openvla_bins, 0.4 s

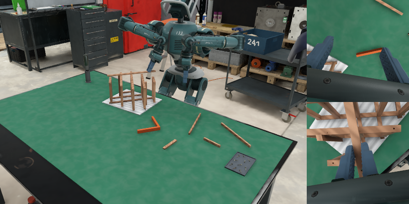R -29 -213 1780, -43 86 28, -29 -43 86, 13. L 182 -137 1517, -1 89 45, -18 44 -88, 80. Base. Camera 821, 1 -90 -44

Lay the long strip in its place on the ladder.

127 143 138 128 128 128 0 128 128 128 128 128 128 185 128 128 128
